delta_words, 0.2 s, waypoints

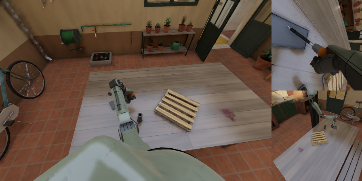R -33 773 496, 42 74 -53, 31 43 85, 0, tips 44 76 123, 27 49 77, 7 48 77, -13 45 71. Base. Head 50 50. Camera 845, 0 77 64, 100 0 0

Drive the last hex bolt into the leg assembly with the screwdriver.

R right 39 up 19 away 18 tipaway 2 ccw 4 tipright 5t499502499i500507492m500507496r500502498 B500500500 E499500
